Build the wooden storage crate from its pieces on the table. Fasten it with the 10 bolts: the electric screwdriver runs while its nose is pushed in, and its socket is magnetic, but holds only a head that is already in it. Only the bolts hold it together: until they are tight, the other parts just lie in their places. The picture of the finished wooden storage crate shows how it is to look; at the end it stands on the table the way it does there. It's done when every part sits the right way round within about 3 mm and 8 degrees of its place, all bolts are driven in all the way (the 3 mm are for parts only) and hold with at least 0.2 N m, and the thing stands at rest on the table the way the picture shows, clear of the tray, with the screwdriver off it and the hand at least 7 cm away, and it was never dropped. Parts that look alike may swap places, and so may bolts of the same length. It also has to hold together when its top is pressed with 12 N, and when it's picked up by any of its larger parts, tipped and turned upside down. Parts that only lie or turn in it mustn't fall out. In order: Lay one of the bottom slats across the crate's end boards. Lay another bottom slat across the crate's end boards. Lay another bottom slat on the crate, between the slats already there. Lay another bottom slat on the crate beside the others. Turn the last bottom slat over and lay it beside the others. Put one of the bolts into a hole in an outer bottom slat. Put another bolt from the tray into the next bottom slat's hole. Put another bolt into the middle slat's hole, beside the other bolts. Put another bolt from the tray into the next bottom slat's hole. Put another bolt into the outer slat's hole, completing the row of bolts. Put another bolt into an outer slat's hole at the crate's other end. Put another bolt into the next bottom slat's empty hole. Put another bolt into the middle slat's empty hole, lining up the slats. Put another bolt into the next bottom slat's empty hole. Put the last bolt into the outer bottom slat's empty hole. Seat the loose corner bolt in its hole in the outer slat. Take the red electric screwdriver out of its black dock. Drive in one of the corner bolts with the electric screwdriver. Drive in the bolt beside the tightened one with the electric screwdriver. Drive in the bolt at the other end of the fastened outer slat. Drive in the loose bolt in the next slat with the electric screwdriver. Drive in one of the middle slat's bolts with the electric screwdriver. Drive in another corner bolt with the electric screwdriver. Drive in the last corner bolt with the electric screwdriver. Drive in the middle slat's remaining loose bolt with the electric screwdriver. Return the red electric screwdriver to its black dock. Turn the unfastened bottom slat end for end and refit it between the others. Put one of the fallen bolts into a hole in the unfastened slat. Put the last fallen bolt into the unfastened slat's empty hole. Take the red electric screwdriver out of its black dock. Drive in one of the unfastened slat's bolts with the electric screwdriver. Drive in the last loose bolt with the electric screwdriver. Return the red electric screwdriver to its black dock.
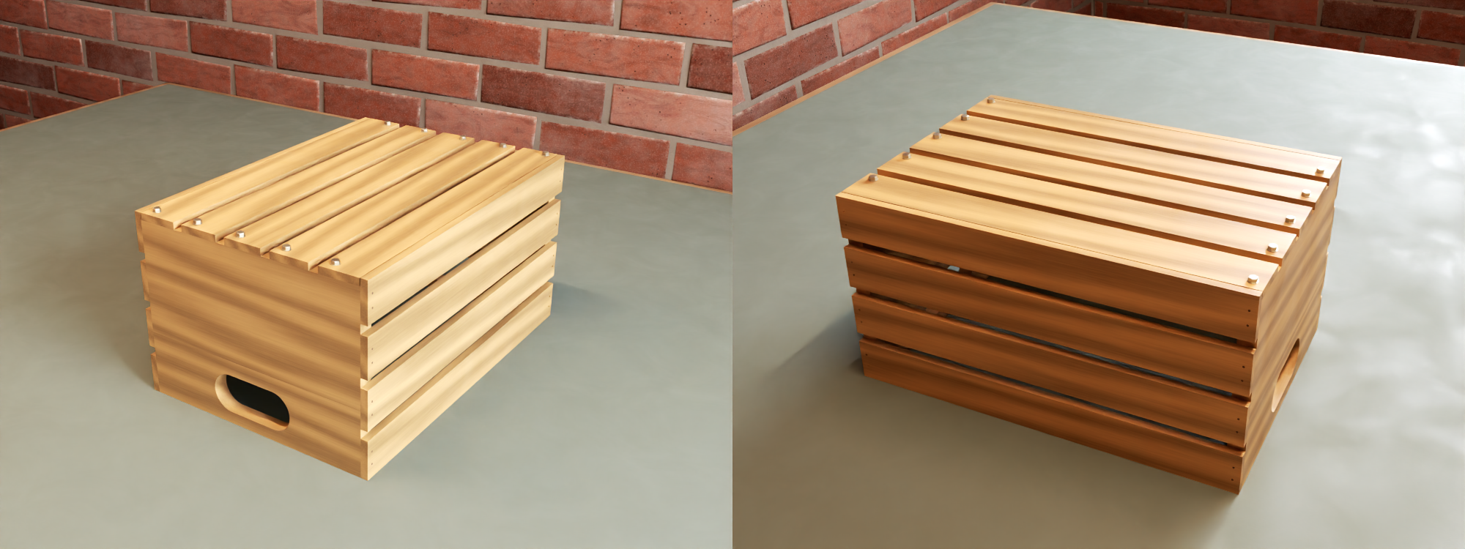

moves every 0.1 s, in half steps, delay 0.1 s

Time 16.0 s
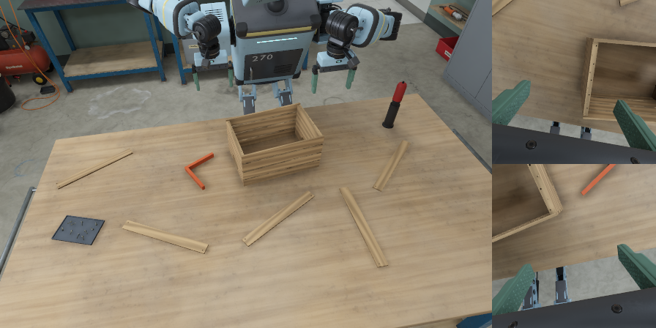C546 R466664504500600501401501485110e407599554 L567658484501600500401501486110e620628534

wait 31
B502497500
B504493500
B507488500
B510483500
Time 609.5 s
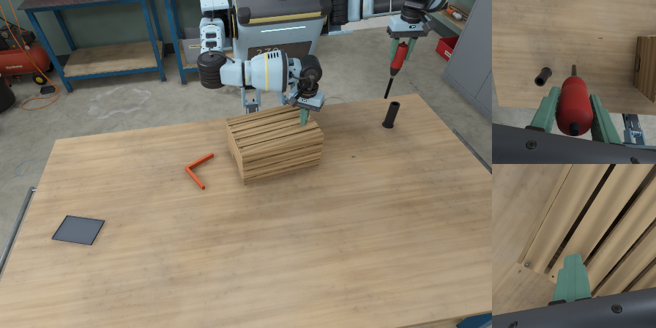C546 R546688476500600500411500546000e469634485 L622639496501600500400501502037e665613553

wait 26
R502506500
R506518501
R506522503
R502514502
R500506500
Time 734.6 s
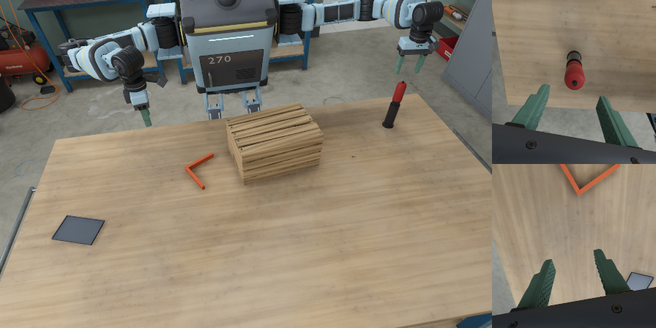C546 R410669468500600501530501405052e349631511 L648669523501600500400501502062e623634593

R538506498 L464504484500510500500
R562512495 L441508475500518500500
R582516494e548496446 L419510465500522500500
R594518495 L407512461500526500500
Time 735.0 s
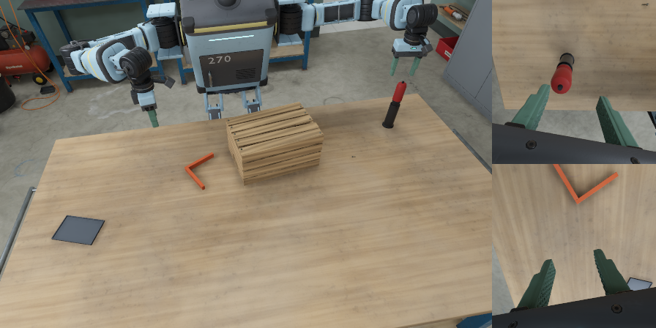C546 R416670467499600501530501405052e353631506 L643669521501600500400501508062e623634592

R600516494500500500464 L405512459500528502460
R602516494 L405510459500528502460e504490465
R600520494 L405512461500526500460
R600520494 L405512461500526500460
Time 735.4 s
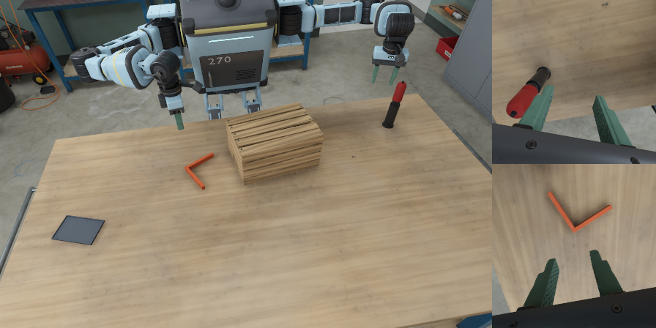C546 R440674466499600501530501405035e368630492 L620672511501600500405501530045e624634586

R600522494 L405514461500528502469
R600516492 L405510459498528502500e499494438
R598518493 L405510459500526502500
R598518493 L407510459500526500500
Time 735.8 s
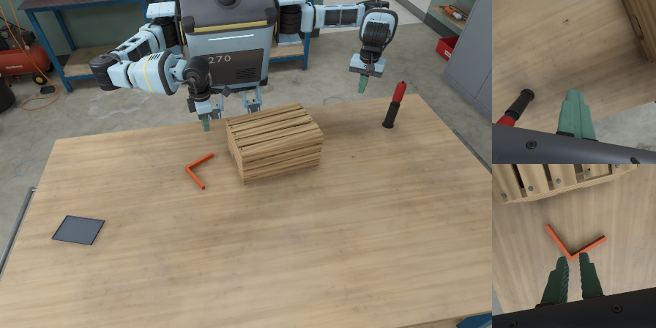C546 R462678465499600501530502405016e388631483 L598675502501600500413501549000e624634573

R596522493 L407516461500528500500e487498421
R582518494 L407512461498528500500
R560522497 L407510463498526500500
R534524498 L405510461500526502500
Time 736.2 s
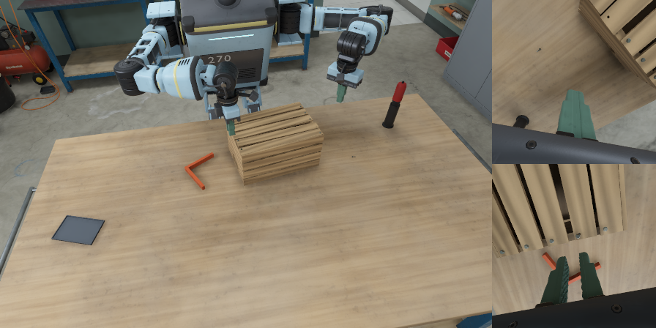C546 R482683463499600501530502405016e407634478 L577678493501600500425501566000e621633555

R512526499 L405512459500528502500e462498414
R502518498 L405510459500528500500
L405510461500526500500
L405512463500526500500e444502418
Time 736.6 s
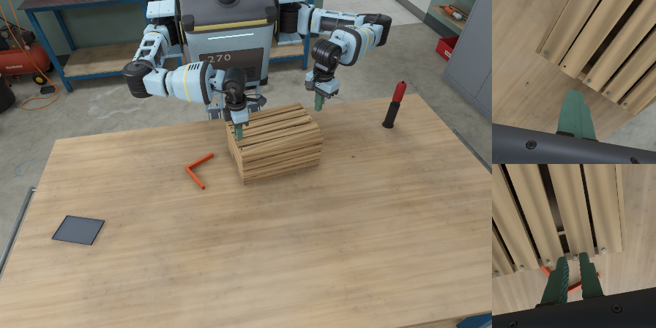C546 R487687463499600501530501405016e411636478 L556680484501600499441501580000e613633536

L405510459498528500500
L405510459498528502500
L405510461500526502500
L422518469500522500500e437502445
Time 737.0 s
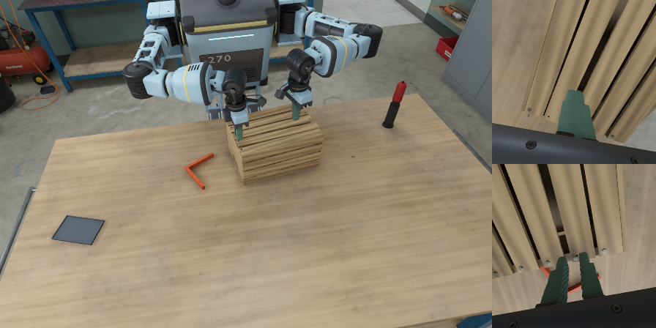C546 R487687463499600501530501405016e411636478 L535682475500600499459501591000e599634518

Re498494500 L441522477500516500500
L468522486498510500500
L487522493
L500520500
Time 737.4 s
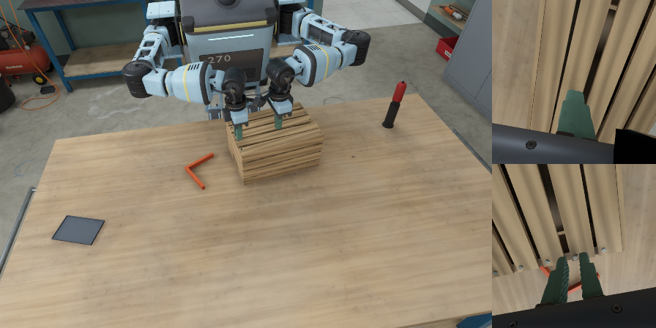C546 R487687463499600500530501405016e411635478 L521686469501600499471501596000e588634509

L500506500
L500500500
hold
hold
hold
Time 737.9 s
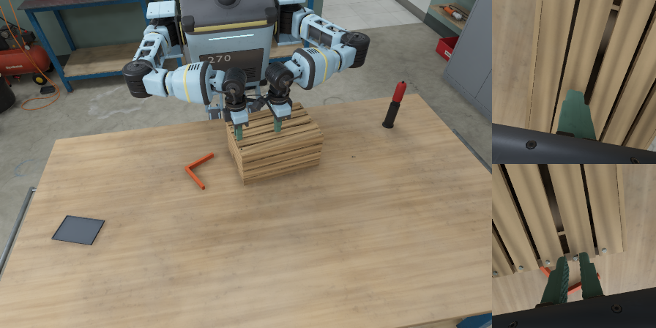C546 R487687463499600501530501405016e411635478 L521689469501600499471501596000e588636509

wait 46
L500506500
L500516500
L500520500
L500516500
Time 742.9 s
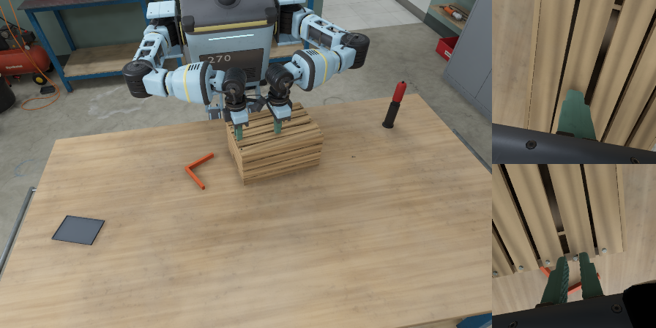C546 R487687463499600501530501405016e411635478 L521690469500600499471501596000e588637509

L500508500
hold
hold
hold
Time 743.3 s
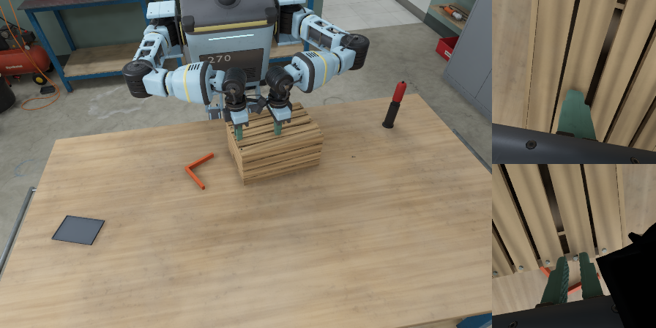C546 R487687463499600501530501405016e411635478 L521693469501600499471501596000e588638509

hold
L500502500
L500508500
L500514500
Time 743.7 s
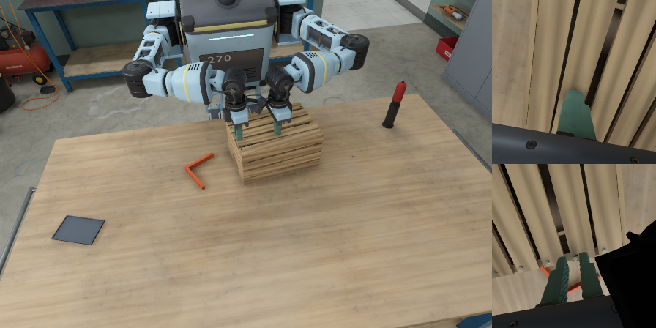C546 R487687463499600501530501405016e411635478 L521693469501600499471501596000e588638509

L500518500
L500520500
L500522500502500500500
hold
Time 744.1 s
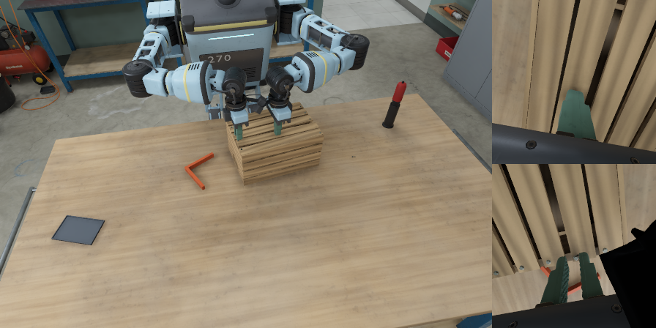C546 R487687463499600501530501405016e411635478 L521693469500600498471502596000e588638509

L500524500
R500500498
hold
hold
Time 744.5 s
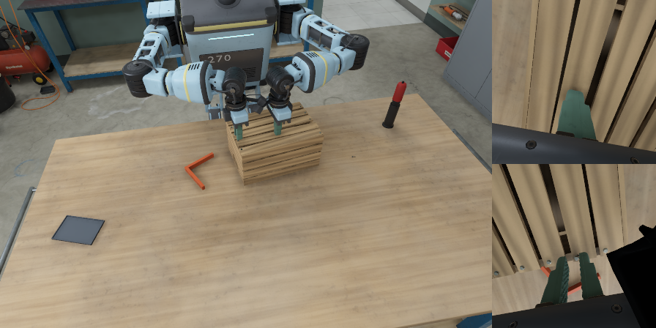C546 R487687463499600501530501405016e411636478 L521693469500600499471501596000e588638509

hold
hold
hold
hold
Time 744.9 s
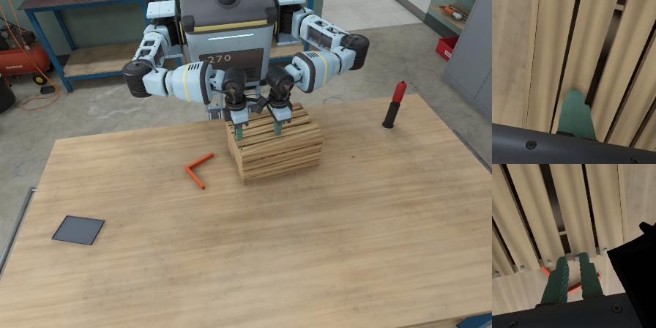C546 R487687463499600501530501405016e411636478 L521693469500600499471501596000e588638509

hold
R500506496502500500503
R502520496
R502524496
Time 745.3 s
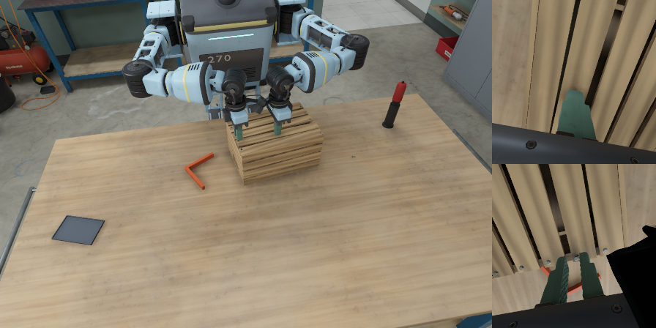C546 R487688463499600501530502405019e411636478 L521693469500600499471501596000e588638509

R500516496500500500495
R500508496
R500506498
hold
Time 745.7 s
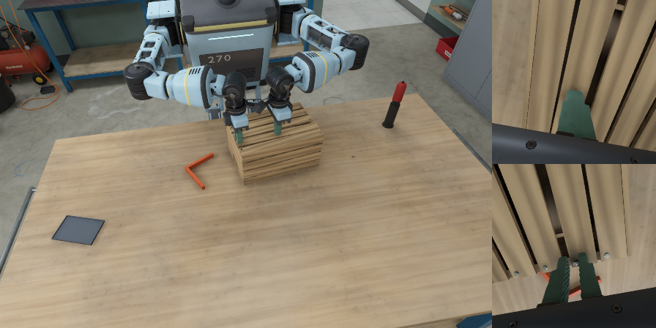C546 R487691463499600501530501405014e411638478 L521693469500600498471501596000e588638509

R500504498
R500504498500500500486
hold
hold
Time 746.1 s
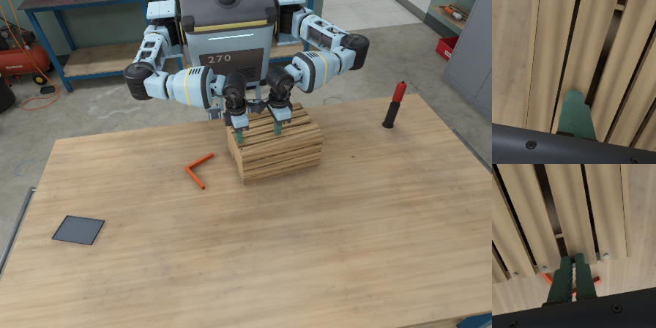C546 R487691463500600501530501405006e411638478 L521693469500600499471501596000e588638509

R500504500
hold
hold
hold
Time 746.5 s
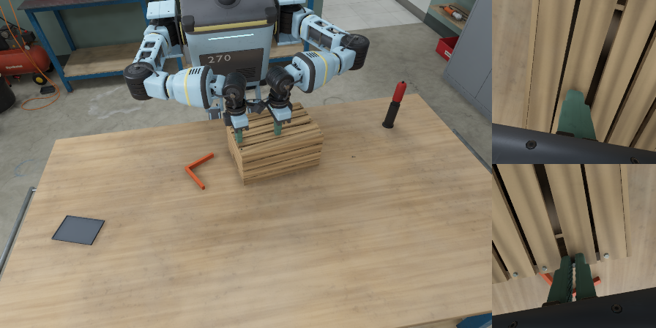C546 R487691463500600501530501405006e411638478 L521693469500600499471501596000e588638509

hold
hold
hold
hold
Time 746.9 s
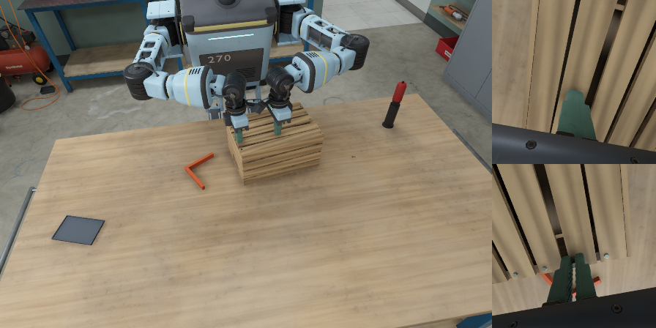C546 R487691463500600501530501405006e411638478 L521693469500600499471501596000e588638509

hold
R500502500
R500500500
R500498500 L500522500
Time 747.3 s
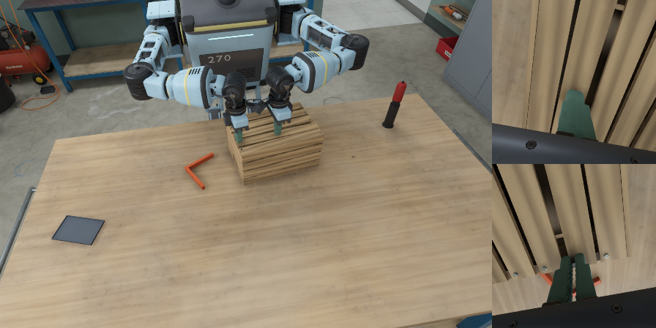C546 R487691463500600501530501405006e411638478 L521693469500600499471501596000e588638509

hold
R500496500
hold
R500494500
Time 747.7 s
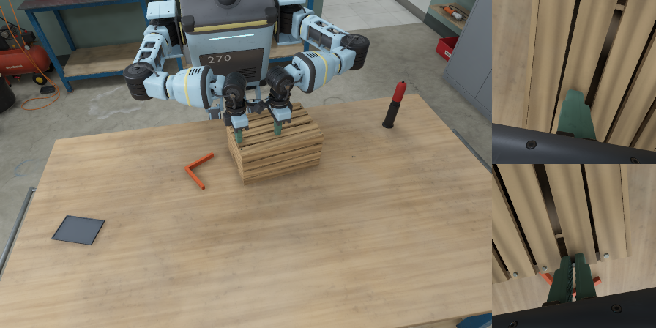C546 R487691463500600501530501405006e411638478 L521693469500600499471501596000e588638509

L500524500
hold
hold
hold
hold
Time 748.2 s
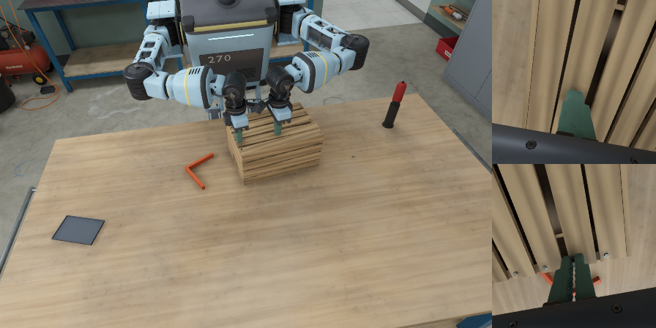C546 R487691463500600501530501405005e411638478 L521693469500600499471501596000e588638509

hold
hold
hold
hold
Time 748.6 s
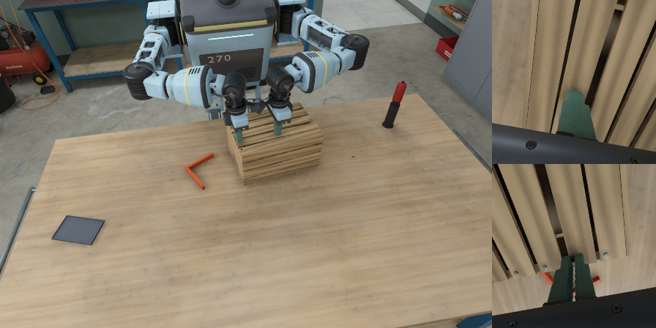C546 R487691463500600501530501405005e411638478 L521693469500600499471501596000e588638509

hold
hold
hold
hold
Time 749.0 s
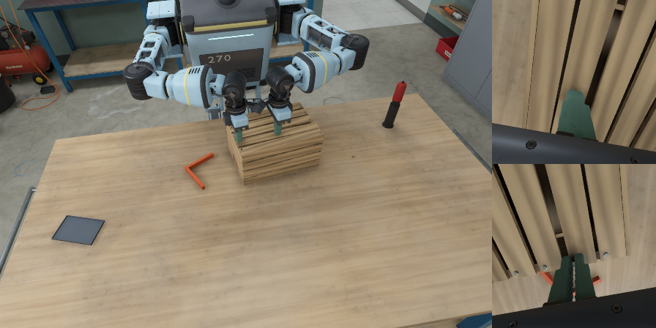C546 R487691463500600501530501405005e411638478 L521693469500600499471501596000e588638509

hold
hold
hold
hold
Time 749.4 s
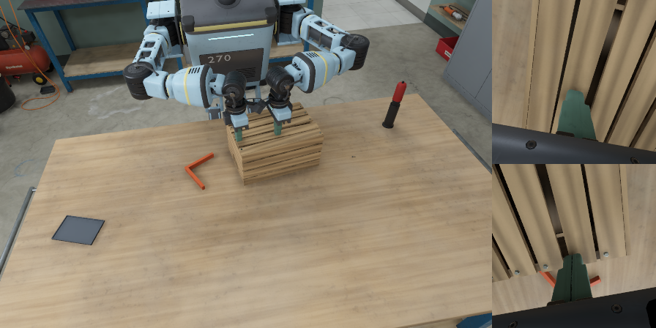C546 R487690463500600501530501405000e411637478 L521693469500600499471501596000e588638509

hold
hold
hold
hold
